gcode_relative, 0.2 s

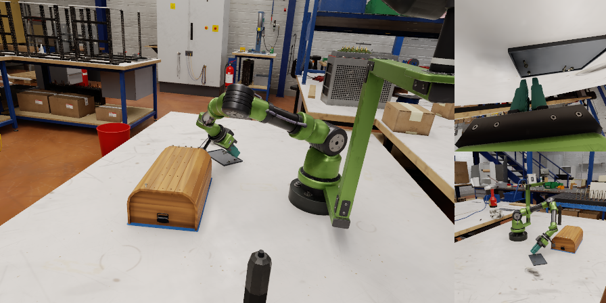R 302 -231 39, -44 -55 -71, 78 -63 0, 11. Camera 163 890 493, 14 -92 -37, -98 -18 7

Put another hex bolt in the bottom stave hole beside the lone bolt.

G91 G1 X0.3 Y-1.7 Z-9.0
